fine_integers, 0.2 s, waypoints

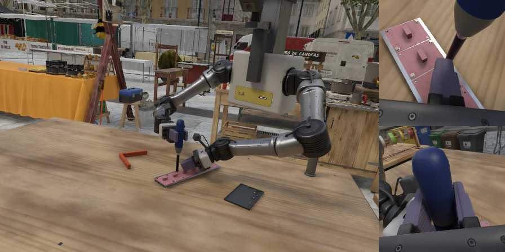R 550 -14 170, 27 96 2, 96 -27 -1, 31. L 532 6 45, 67 -57 -48, -65 -76 0, 0. Base. Camera 1240 689 501, -69 -66 -28, -71 70 9
55007,-1352,16979,-13877,-10510,-14133,3141,53151,622,4527,22868,-8476,13557,0,0,0,0

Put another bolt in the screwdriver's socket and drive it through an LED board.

54908,-1329,16188,-13917,-10584,-14133,18,52926,675,4139,22942,-8478,13489,0,-1,3,-3
